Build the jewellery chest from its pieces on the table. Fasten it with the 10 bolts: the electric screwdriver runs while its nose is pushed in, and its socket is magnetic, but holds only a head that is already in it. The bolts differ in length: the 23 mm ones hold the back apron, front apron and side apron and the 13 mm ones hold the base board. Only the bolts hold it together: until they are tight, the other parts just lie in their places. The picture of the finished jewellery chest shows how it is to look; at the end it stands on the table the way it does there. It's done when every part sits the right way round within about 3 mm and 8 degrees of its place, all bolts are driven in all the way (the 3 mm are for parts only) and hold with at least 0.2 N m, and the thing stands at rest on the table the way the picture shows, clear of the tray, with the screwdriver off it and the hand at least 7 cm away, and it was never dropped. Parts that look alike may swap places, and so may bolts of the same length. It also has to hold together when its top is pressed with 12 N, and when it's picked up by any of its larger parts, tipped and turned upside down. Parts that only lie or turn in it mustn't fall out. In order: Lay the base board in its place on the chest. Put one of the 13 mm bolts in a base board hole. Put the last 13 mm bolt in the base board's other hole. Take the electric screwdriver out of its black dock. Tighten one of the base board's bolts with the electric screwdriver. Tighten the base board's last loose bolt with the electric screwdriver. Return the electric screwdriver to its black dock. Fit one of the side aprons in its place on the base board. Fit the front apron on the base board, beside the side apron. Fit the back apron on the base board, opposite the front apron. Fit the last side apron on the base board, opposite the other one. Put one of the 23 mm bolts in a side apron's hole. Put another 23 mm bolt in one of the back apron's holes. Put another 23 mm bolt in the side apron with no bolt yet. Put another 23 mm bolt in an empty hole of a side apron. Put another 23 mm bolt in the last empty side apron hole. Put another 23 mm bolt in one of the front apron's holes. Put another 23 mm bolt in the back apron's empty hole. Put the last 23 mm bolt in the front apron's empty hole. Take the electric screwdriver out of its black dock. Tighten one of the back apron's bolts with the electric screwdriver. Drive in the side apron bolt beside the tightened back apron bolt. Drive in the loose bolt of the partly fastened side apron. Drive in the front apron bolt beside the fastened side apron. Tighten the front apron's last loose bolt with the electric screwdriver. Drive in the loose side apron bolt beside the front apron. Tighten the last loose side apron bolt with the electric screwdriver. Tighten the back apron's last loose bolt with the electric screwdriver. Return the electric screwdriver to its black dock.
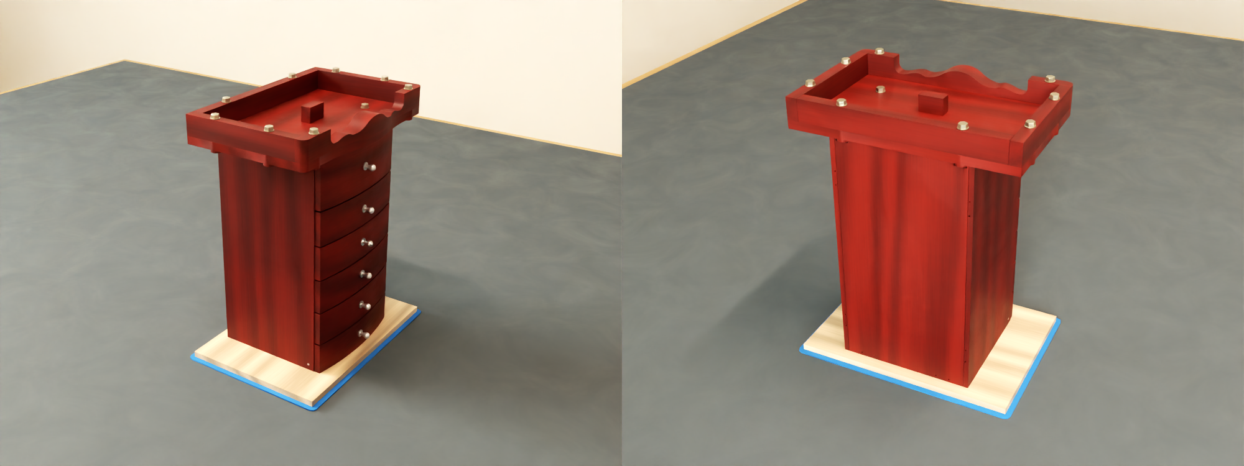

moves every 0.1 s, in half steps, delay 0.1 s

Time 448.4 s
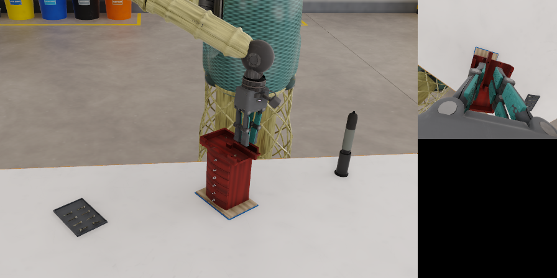C529 R531654530495600496422493437020e433555583

R502516502
hold
hold
R500500500
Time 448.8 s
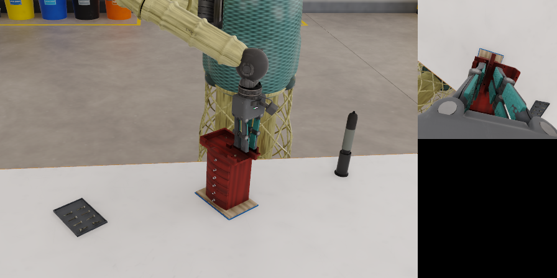C529 R531658530499600499422499437020e431559583

hold
hold
hold
hold
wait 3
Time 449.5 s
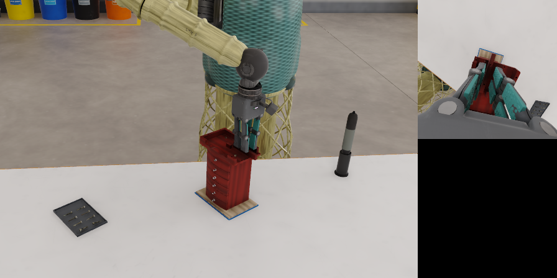C529 R531658530499600499422499437020e431559583

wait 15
R500502500502500500500
R500506500
R500510502
R502510502
R502508502e495510497
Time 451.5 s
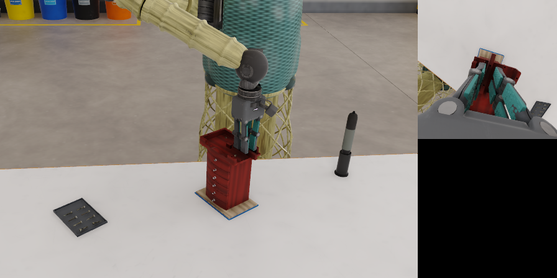C529 R531659530500600500422500437020e431559582

R500508500
R498508500
R500508500
R502504500
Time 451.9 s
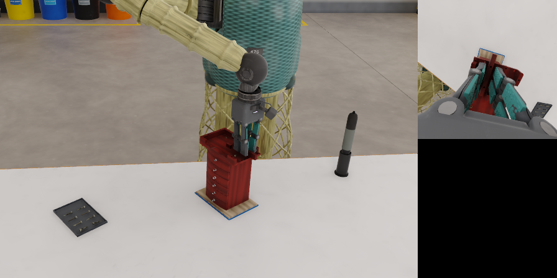C529 R531661530500600500422500437020e431561582

hold
hold
hold
hold
R500500500500500500480
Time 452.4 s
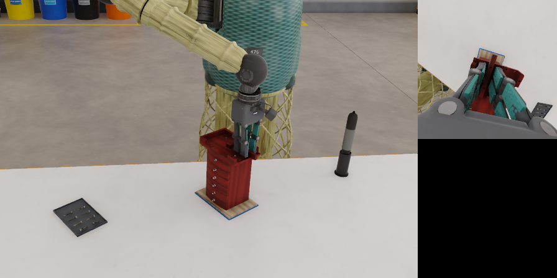C529 R531662530500600500422500437020e431561581

hold
hold
hold
hold
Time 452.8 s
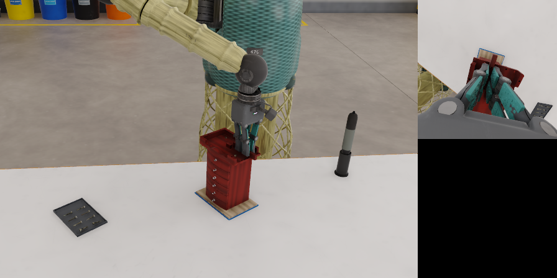C529 R531662530500600500422500437008e431561581

hold
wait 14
R502494500
R502482498500496500500
R503478495500486500500
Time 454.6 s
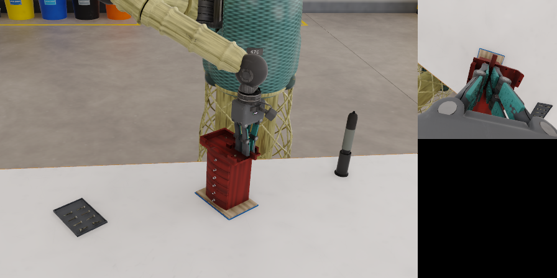C529 R531661530500600500422500437008e431561582

R503484495500474500500
R503492495500466500500e496510499
R503494495500462500500
R501494496500462500500
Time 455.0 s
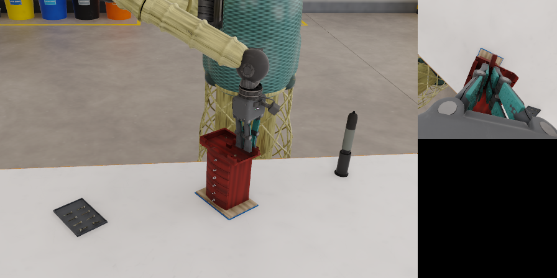C529 R531658529500600500434500425008e431561582

R503494495500462500500
R503494495500462500500e498512498
R503496495500464500500
R503496493500464500500
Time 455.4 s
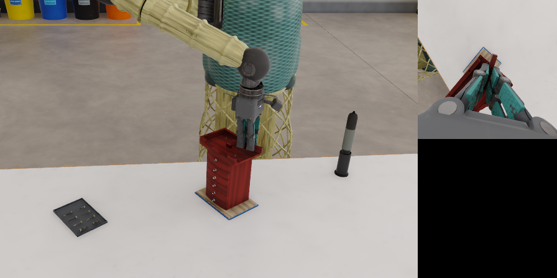C529 R532657528500600500458500409008e431562581

R503496493500462500500
R503496495500462500500e497512496
R503496495500462500500
R503496493500462500500
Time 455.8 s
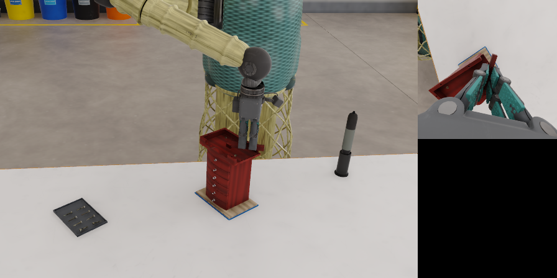C529 R532656527500600500485500401008e431564581

R503496495500462500500e500510498
R503498495498464500500
R503500493498464500500
R503500493500462500500
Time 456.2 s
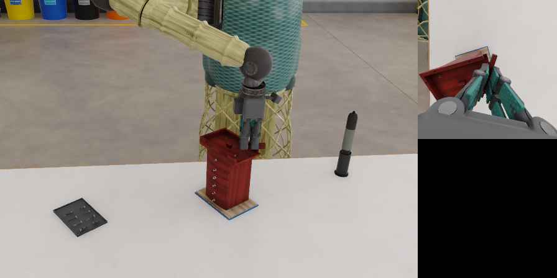C529 R533655525500600500514500401008e431566580

R503502495500462500500e499514494
R503504495500464500500
R503506495500464500500
R502508498500464500500
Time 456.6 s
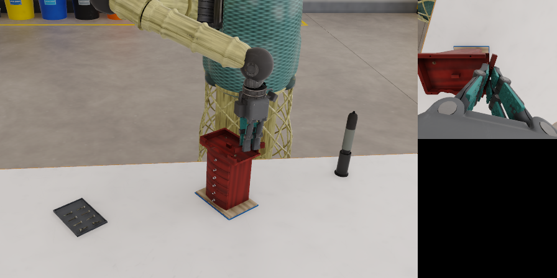C529 R533656524500600500541500409008e431568579

R502508498500464500500e497516496
R502514498500474500500
R500520500500488500500
R502516500
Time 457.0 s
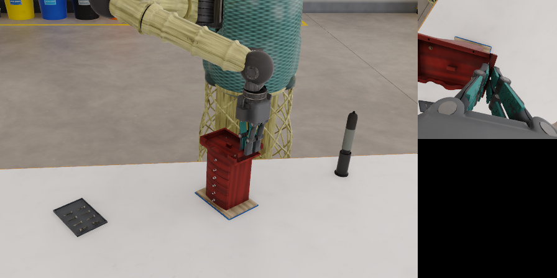C529 R534658523500600500562500421008e431571578

R502506502
hold
hold
hold
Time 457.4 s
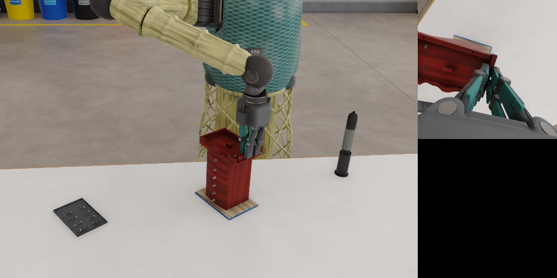C529 R534660524500600500563500422008e431571578

hold
hold
R500500500
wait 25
R500500500
R498502500
hold
R498500500
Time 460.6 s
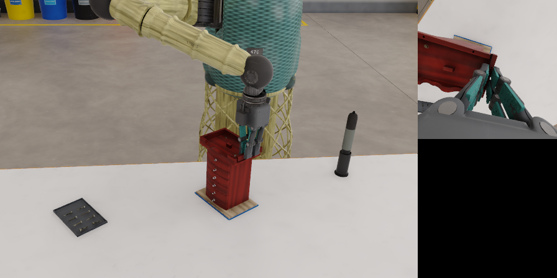C529 R533660523500600500563500422008e431572578

R498500500
R498502502
hold
R500502500
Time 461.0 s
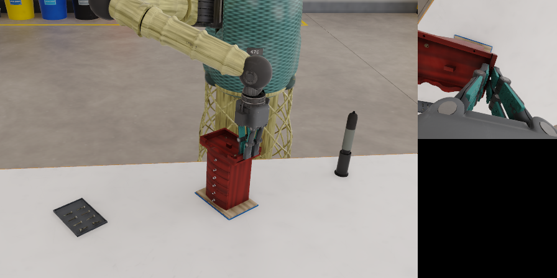C529 R533661524500600500563500422008e431572578

R500502500
R500504500
hold
R500502500
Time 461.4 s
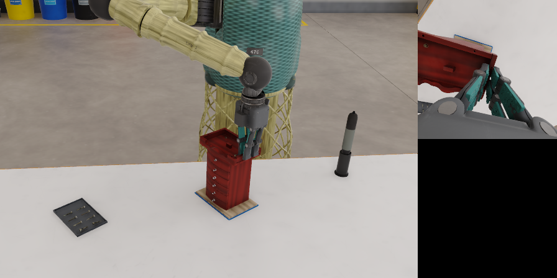C529 R533661524500600500563500422008e431572578

R500504500
hold
hold
hold
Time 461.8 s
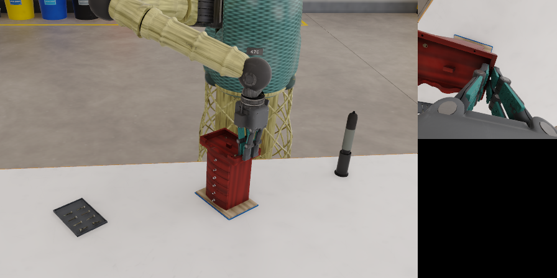C529 R533662524500600500563500422008e431572578

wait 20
R500502500500500500514
R500502500500500500510
R500500500
hold
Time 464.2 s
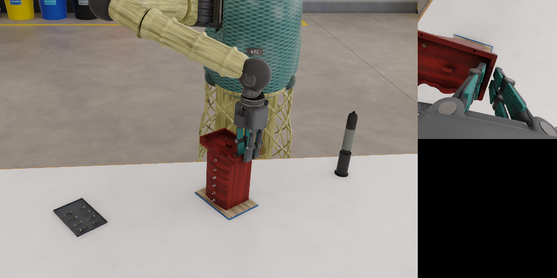C529 R533662523500600500563500422017e431572578

hold
hold
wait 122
R500494502
R500482502e497496505
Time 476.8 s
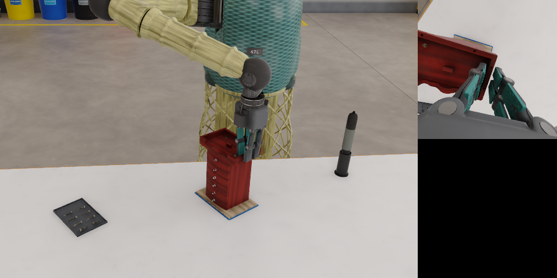C529 R533662524500600500563500422018e431572578

R494468501
R477458498
R455456496500498500495e464484524
R428472494
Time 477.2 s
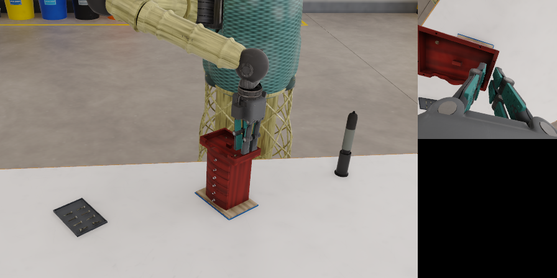C529 R529655523500600500563500422018e428569581

R409484489e436504541
R401492489
R397496491500498500500e435510548
R399496491
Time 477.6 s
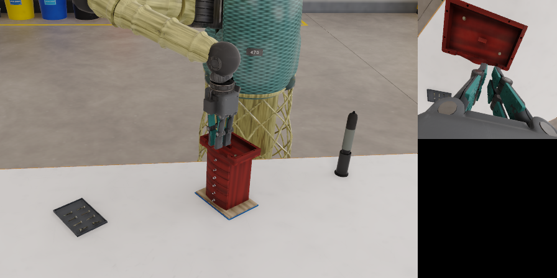C529 R509651521500600500564500423013e415569589

R399498489500498502500e443512546
R399498489500498502500
R399500489e449514545
R399498491500498500500
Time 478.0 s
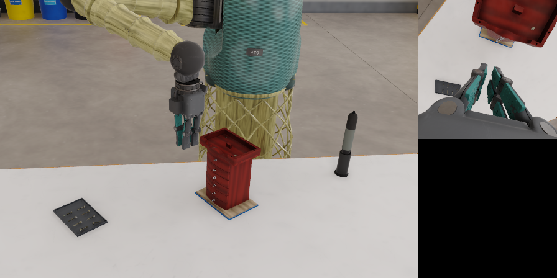C529 R487651519500600500565500424013e403572599

R399502493e455514544
R399506491500498502500
R399512489500498502500e464518541
R401520491
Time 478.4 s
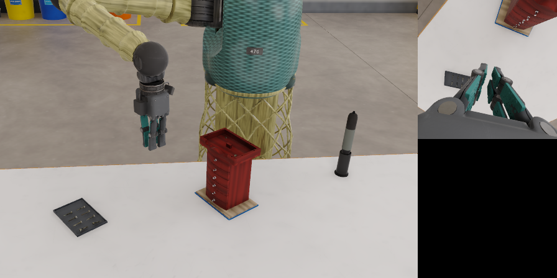C529 R465652517500600500566500425013e393575609

R403528490500498500500e469526534
R409538489
R415554492500498502500
R426568492e483532517
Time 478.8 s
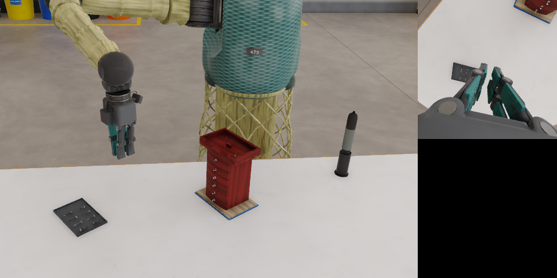C529 R444659515501600500567500426013e386580617

R440576494498498502500
R455588496
R467594497498498500500e497538496
R475598498
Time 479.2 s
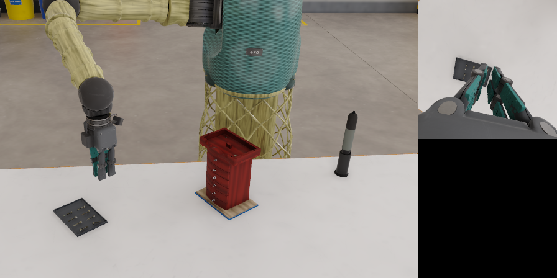C529 R431677514500600500568500427013e383586619

R478596500500498500500
R482588499e504536489
R486578500
R490562500
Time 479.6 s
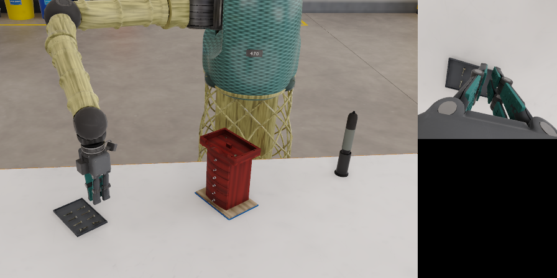C529 R427698513500600501569500427013e384595617

R494544499
R498532500
R500518500
R502508500
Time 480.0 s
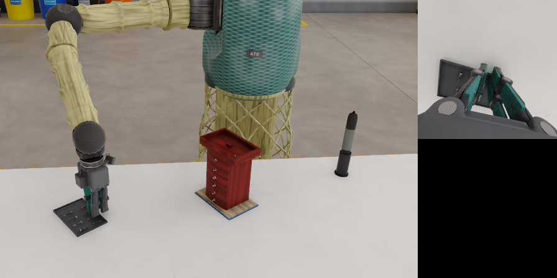C529 R425707513500600501569500427013e385599615

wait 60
R502500502
hold
R502500502
R502502502
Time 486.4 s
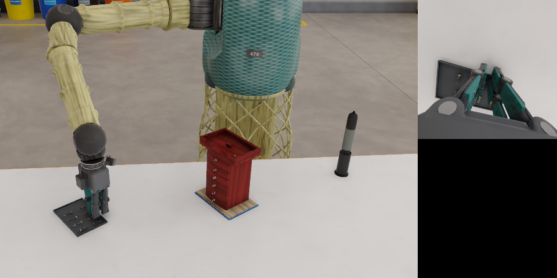C529 R425708513500600500569500427013e385599614

R500504502
R500504500
R500502500
R502502500
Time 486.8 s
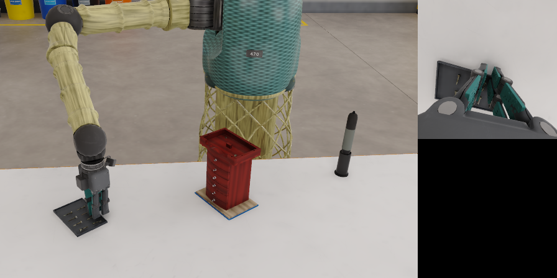C529 R425708513500600500569500427013e385599614

R502504500
R502504500
R502504502
R500498500
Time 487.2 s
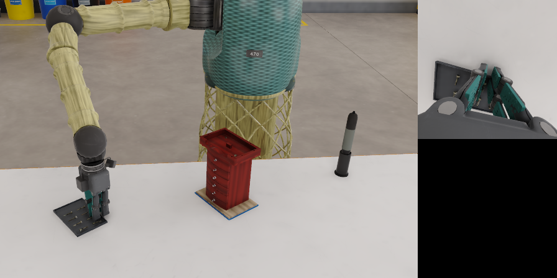C529 R425709513500600500569500427013e386600614

hold
hold
R502500502
hold
hold
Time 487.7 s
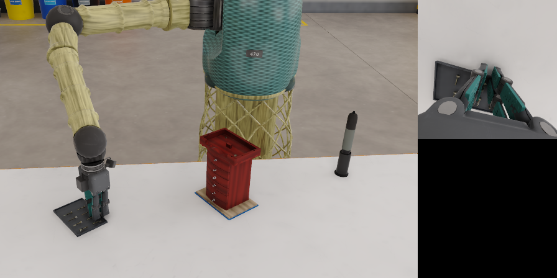C529 R425709513500600500569500427013e386600614

hold
R500498500500500500487
R502500500
hold
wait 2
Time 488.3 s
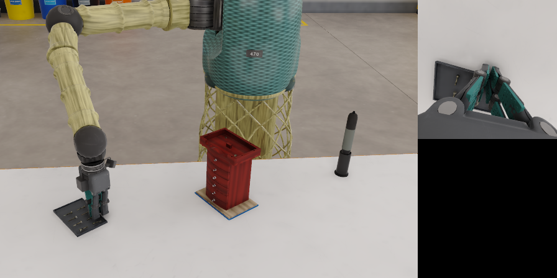C529 R425709513500600500569500427006e386600614

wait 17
R500500502
R502488502
R504472501
R512452500502498498500
R520438501505500495500
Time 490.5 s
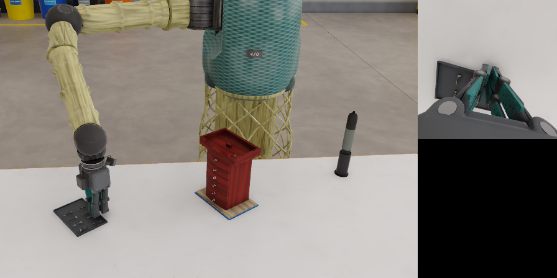C529 R426707513500600500569500427006e385598614

R531424501514500487500e504482497
R539414501521500480500
R543410501526502475500
R545408502528502473500e517488479
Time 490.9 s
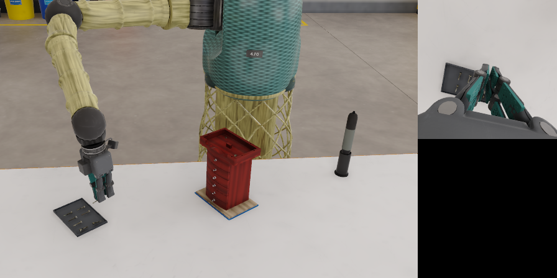C529 R431691514509599509569500428006e386594614

R553414503528500471500
R561422502528500471500
R569430502528500473500
R578436503528502473500e528506465
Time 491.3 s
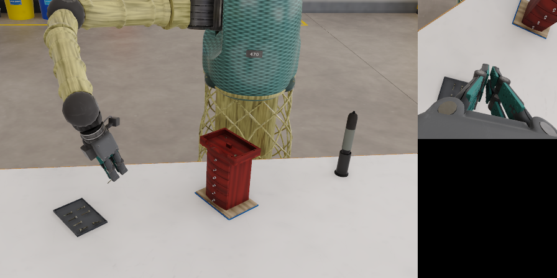C529 R442673514529592527568500427006e390591609

R586444504527502471500
R590452505528502471500
R594460504528500471500
R598466504528500471500e534526462
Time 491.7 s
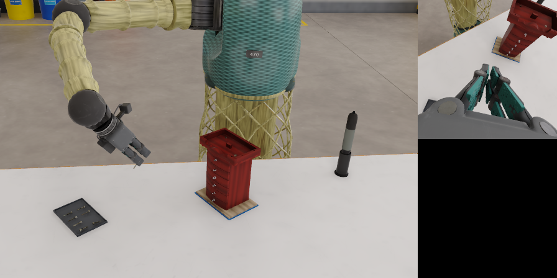C529 R460661515546577544568501426006e396592602

R598472506527502471500
R598478506526502471500
R599484507526502471500
R601482507528502471500
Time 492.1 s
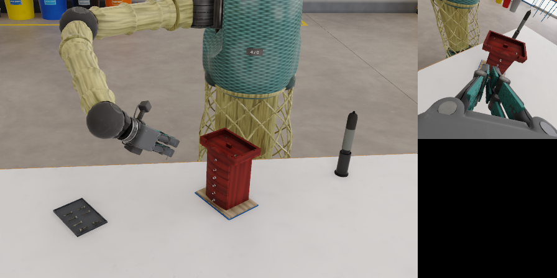C529 R480654516560557557568502427006e404597593

R600482505527502471500e535548470
R598484504527502469500
R598488504526504471500
R598486504524504472500
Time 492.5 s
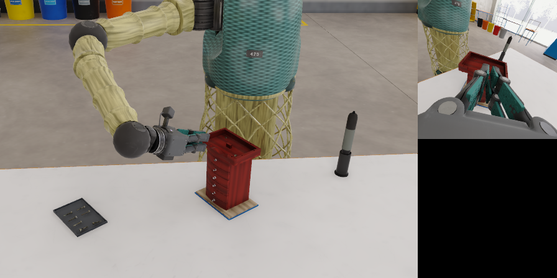C529 R501651517570531565568502426006e412606586

R592492505521502478500
R582498502514502485500
R561504500507502493500
R539508501
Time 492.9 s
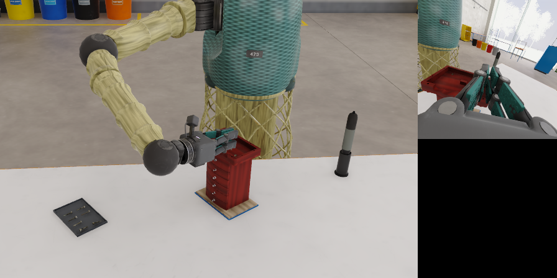C529 R520649518574511567567502426006e420613581

R520512501
R506514501
hold
R500502500
